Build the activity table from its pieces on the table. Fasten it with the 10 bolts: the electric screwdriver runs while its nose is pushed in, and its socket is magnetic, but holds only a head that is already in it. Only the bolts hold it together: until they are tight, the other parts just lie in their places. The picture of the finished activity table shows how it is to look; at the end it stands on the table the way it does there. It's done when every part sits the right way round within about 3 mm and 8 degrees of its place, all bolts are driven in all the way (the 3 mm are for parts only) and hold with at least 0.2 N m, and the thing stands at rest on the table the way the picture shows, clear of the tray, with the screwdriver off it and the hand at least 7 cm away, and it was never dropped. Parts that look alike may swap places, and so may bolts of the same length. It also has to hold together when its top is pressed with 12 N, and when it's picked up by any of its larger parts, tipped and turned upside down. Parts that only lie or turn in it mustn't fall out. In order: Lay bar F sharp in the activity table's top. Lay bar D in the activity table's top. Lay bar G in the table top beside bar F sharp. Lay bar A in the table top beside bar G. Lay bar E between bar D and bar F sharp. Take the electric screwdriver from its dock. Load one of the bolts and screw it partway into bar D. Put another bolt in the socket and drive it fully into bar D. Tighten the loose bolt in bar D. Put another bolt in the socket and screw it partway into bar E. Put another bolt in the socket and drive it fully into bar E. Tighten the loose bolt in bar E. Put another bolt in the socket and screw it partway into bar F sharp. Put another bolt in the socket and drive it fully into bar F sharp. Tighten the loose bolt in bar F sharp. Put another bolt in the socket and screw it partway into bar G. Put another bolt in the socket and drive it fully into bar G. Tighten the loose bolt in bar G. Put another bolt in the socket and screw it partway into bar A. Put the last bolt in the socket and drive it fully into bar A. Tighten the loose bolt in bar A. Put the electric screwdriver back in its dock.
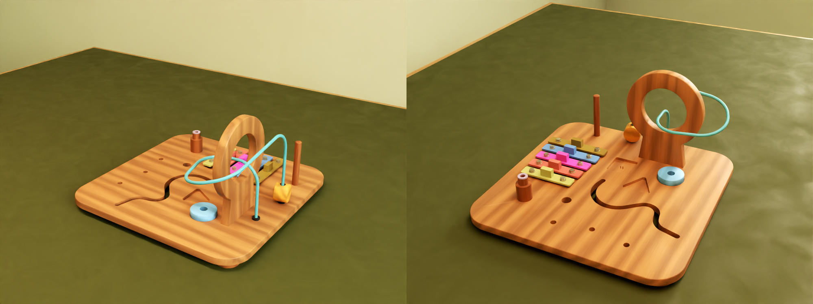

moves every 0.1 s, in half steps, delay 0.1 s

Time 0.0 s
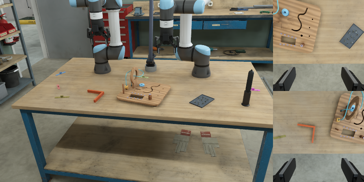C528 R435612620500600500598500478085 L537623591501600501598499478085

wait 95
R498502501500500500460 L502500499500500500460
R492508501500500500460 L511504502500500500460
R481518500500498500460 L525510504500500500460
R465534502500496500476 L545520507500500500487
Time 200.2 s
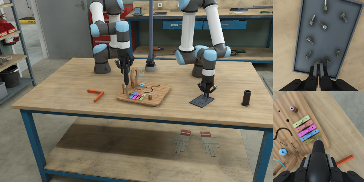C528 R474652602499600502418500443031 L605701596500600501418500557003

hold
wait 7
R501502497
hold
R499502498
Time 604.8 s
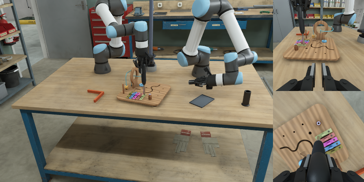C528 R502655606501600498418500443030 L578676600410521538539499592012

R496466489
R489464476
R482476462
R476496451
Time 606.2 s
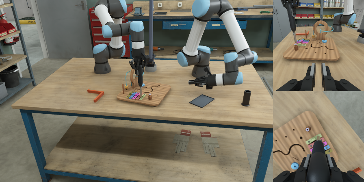C528 R496652594501600498418500443030 L578676600410521538539499592012

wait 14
R500502500
R500506500
R501506502
R501504502
R500502500
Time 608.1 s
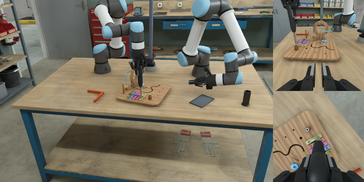C528 R496654595501600498418500443030 L578676600410521538539499592012

R499502498
R500502500
R500502500
hold
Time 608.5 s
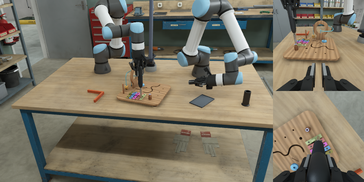C528 R496654594501600498418500443030 L578676600410521538539499592012

hold
hold
hold
hold
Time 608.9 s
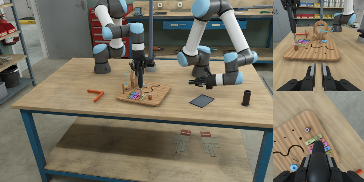C528 R496655594501600498418500443030 L578676600410521538539499592012

hold
R500498500
R500500500
R500502500
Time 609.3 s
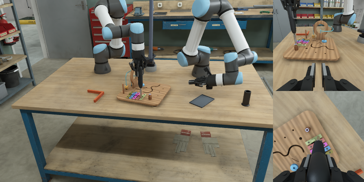C528 R496655594501600498418500443030 L578676600410521538539499592012

R500504500
R500506500
R500508500
hold
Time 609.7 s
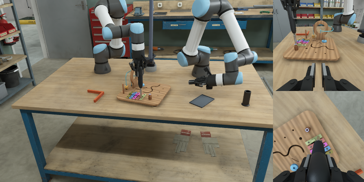C528 R496655594501600498418500443030 L578676600410521538539499592012

hold
R500508500
hold
hold
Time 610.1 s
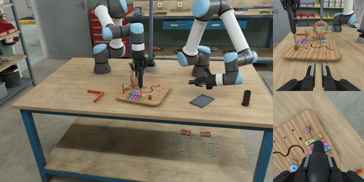C528 R496655594501600498418500443030 L578676600410521538539499592012

R499508503
hold
hold
R500508500
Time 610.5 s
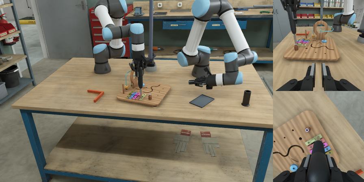C528 R496656594501600498418500443030 L578676600410521538539499592012

hold
hold
R500508500
hold
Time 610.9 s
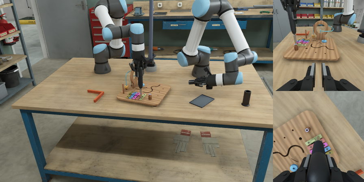C528 R496656594501600498418500443030 L578676600410521538539499592012

hold
hold
hold
hold
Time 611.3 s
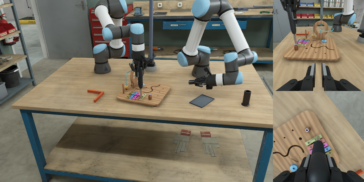C528 R496656594501600498418500443030 L578676600410521538539499592012

hold
hold
hold
hold
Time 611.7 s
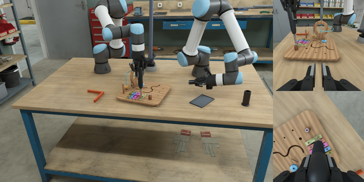C528 R496656594501600498418500443030 L578676600410521538539499592012

hold
hold
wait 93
R499500503
R499494503
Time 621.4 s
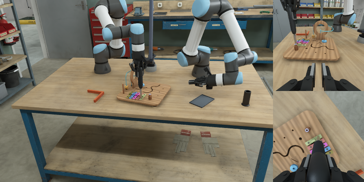C528 R496656594501600498418500443030 L578676600410521538539499592012

R501490502
R500482500
R501470502501496502500
R505466502500488500500
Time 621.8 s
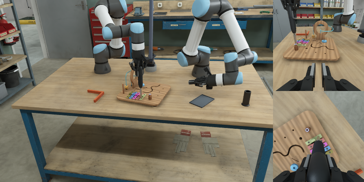C528 R496654595501600498418500443030 L578676600410521538539499592012

R517470505500472500500
R525476506500456500500
R531478508501444502500
R533480509501436502500
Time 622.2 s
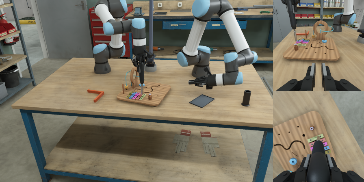C528 R499648595501600498431499428030 L578676600410521538539499592012

R536484512500434500500
R536486510500434500500
R534488511501434502500
R536490510501434502500
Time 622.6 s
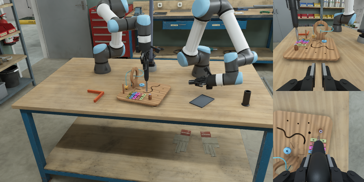C528 R507644598500600499473499404030 L578676600410521538539499592012

R536490510500434500500
R536494510500434500500
R536496510500434500500
R536498510500432500500
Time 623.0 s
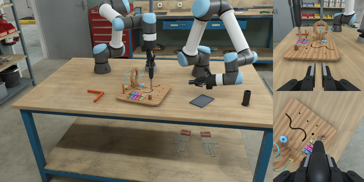C528 R515643600499600499530499405030 L578676600410521538539499592012

R536498510500434500500
R535502509502434499500
R535506509502434499500
R535506509500434500500
